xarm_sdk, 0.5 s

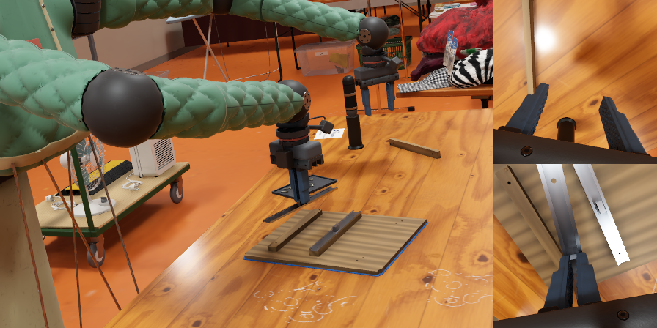R 661 98 107, -1 0 -100, 91 -41 -1, 7. L 704 674 144, -1 0 -100, -77 -64 0, 60. Camera 1190 -1274 635, -41 87 -29, 91 38 -15
right.set_servo_cartesian([661.5, 98.3, 107.3, -179.7, 0.1, 65.6])
right.set_gripper_position(53)
left.set_servo_cartesian([703.8, 673.9, 144.4, 179.8, 0.4, -50.1])
left.set_gripper_position(463)

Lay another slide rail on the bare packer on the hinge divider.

right.set_servo_cartesian([616.7, 185.8, 93.8, -179.9, -0.3, 79.1])
right.set_gripper_position(0)
left.set_servo_cartesian([713.6, 748.6, 149.5, 180.0, 0.6, -42.3])
